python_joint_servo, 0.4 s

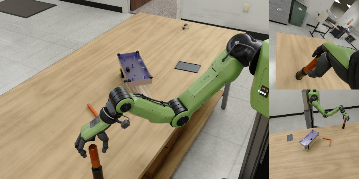R joints 43 11 88 -92 16, 665 -258 196, 6 2 -100, 94 -34 5, 53, tips 15 13 124, 24 80 125, 6 81 125, -10 40 66. Torso joints 663. Base. Camera 880 401 937, -42 -70 -58, -85 53 -4
arm.servo_j([0.743, 0.190, 1.543, -1.610, 0.274])
arm.gripper.move(0.053)
arm.move_thumb(0.015, 0.013, 0.124)
arm.move_index(0.024, 0.080, 0.125)
arm.move_middle(0.006, 0.081, 0.125)
arm.move_ring(-0.010, 0.040, 0.066)
torso.move(0.663)
base.move(0.000, 0.000, 0.000)

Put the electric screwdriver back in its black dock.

arm.servo_j([0.835, 0.193, 1.562, -1.721, 0.257])
arm.move_ring(-0.010, 0.040, 0.065)
